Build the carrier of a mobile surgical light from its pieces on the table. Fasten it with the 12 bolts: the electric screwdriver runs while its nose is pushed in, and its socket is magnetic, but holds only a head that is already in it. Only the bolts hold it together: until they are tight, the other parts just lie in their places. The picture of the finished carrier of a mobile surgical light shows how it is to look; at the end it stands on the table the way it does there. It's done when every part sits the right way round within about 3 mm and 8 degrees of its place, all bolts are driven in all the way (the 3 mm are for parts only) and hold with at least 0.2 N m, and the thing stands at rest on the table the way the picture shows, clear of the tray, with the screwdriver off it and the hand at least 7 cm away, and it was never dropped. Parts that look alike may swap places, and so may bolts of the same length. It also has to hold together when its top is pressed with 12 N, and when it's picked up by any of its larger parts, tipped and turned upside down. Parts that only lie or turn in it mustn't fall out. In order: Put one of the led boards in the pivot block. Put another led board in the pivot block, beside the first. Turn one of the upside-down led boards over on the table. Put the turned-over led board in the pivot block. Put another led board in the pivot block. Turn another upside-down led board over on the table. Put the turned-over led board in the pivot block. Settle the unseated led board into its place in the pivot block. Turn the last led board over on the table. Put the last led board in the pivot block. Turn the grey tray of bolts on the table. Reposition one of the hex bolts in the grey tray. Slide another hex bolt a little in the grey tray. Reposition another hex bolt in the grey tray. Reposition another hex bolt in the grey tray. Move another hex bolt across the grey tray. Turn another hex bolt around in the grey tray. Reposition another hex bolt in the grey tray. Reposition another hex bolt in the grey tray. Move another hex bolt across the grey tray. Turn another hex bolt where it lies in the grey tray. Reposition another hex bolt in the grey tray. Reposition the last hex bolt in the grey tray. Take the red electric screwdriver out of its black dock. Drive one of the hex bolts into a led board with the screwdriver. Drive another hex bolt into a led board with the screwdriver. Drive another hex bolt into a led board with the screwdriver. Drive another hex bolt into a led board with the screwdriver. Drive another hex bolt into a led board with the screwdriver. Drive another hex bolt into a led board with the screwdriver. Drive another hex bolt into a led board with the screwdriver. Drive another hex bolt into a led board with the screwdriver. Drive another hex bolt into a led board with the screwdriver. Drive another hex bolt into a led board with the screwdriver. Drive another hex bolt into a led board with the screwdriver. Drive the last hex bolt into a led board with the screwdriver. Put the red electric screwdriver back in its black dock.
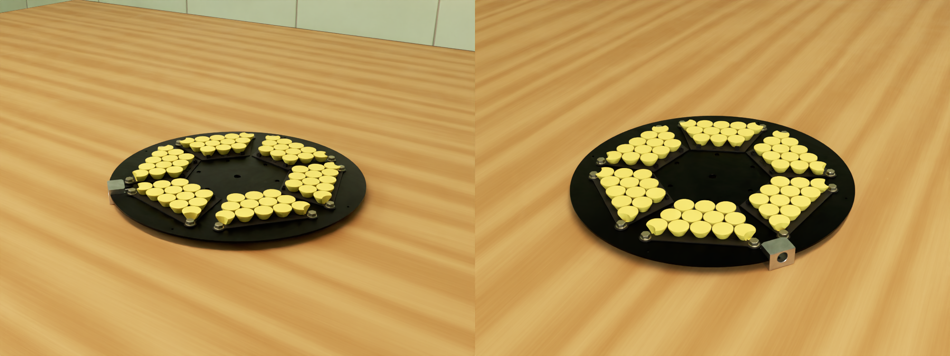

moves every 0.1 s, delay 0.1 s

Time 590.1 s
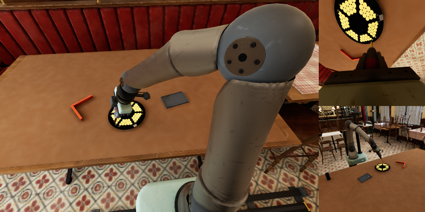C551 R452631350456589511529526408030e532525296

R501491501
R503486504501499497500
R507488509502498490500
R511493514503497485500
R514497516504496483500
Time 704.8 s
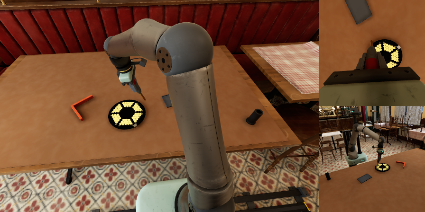C551 R476623384519598509492511401030e514533311

R552490495499514503500
R551490494499514503500
R551490494499515503500
R552490495500515502500
R552491495500514502500
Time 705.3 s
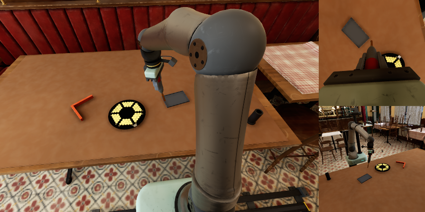C551 R505618381515599504464509407030e525527301

R551491495500514503500
R551490495500514503500
R550489495501514503500
R550489495501514503500
R550489494501514503500
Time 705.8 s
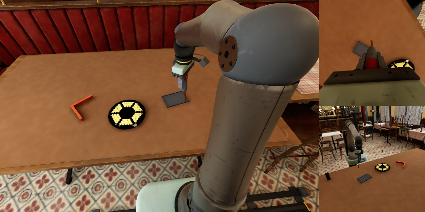C551 R533612379509600502440507420030e533524294

R550489494501514503500
R550489493501514502500
R549490493501514502500
R548491492502514502500
R549490492502514502500
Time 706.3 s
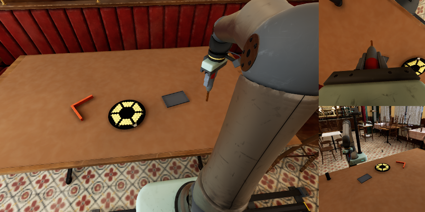C551 R560607375504600503420505440030e539523290

R551490491502514502500
R551491491502514502500
R551492490502514502500
R551494490502514502500
R552497490502513502500
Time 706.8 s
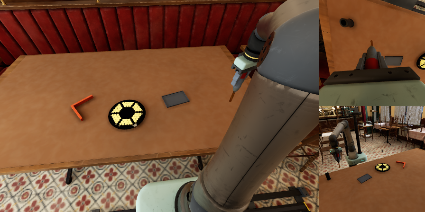C551 R589603370500600506407503464030e545523291

R551500489503512502500
R550502489503512501500
R550503489502512501500
R547504490502511501500
R538503492502508500500
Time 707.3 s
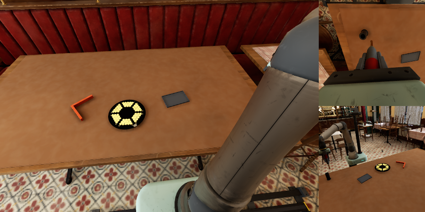C551 R617604364499599511401500486030e554527297

R526502495501505500500
R513501498500503500500
hold
hold
hold
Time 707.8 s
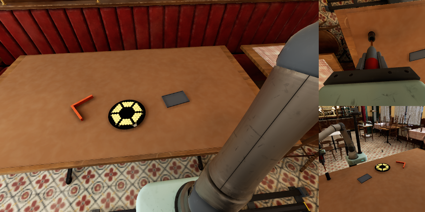C551 R624605363499599511400500491030e558529299

hold
R500502499
R500510499
R499518500
R499523501
R499526500
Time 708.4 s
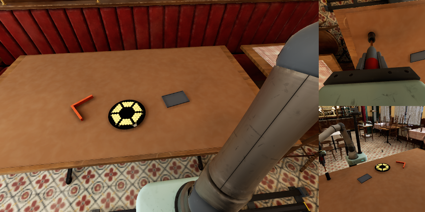C551 R624611363499599511400500491030e558529300

R500529500
R500528500
R500526500
R500522500
R500518500
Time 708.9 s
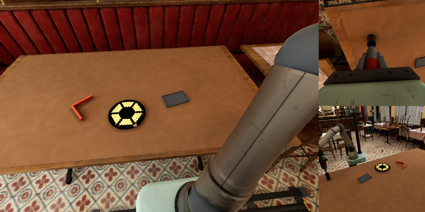C551 R624626363499599511400500491030e561532304

R500515500
R500513500
R500510500
R500508500
R500506500
